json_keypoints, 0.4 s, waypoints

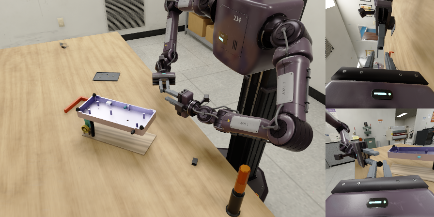R 348 -129 149, 38 93 0, 93 -38 0, 17. L 352 -82 150, 39 -92 0, 0 0 -100, 30. Base. Camera 758 764 782, -33 -73 -60, -91 41 0
{"right": {"points": [302.3, -240.3, 149.5, 330.7, -122.3, 149.4, 365.0, -136.3, 149.3]}, "left": {"points": [305.5, 28.6, 150.2, 352.0, -82.0, 125.3, 352.1, -82.0, 175.0]}, "base": [0.0, 0.0, 0.000]}

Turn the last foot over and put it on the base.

{"right": {"points": [302.2, -240.6, 149.3, 338.6, -125.8, 149.2, 357.1, -133.4, 149.1]}, "left": {"points": [310.3, 12.6, 149.9, 357.1, -97.7, 125.5, 357.1, -98.2, 172.2]}, "base": [0.0, -0.6, 0.000]}
